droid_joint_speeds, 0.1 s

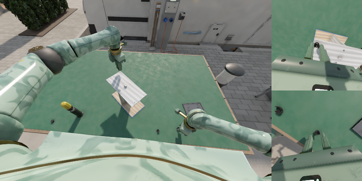R joints 25 60 -70 120 65 -84 30, 259 -273 45, 0 -1 -100, 84 -54 0, 28. L joints 81 23 -83 65 112 -105 33, 571 164 240, 0 0 -100, -67 -74 0, 19. Torso joints 412. Base. Head 5 57. Camera 112 7 676, 54 5 -84, 9 -100 0

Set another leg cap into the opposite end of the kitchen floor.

[-0.06, -0.11, -0.01, -0.24, -0.12, 0.17, -0.06, 0.75, -0.11, -0.02, 0.00, -0.07, -0.13, 0.13, -0.07, 1.00, 0.000, 0.000, 0.000, 0.00, 0.00, 0.00]
